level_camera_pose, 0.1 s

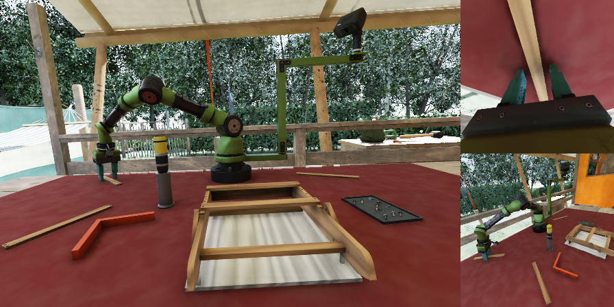R -549 226 912, -15 98 14, -68 0 -73, 44. Camera 243, -1 16 99, 100 5 0
R363556478485598514432500427044

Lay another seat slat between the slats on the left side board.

R363556478484598514432499427004
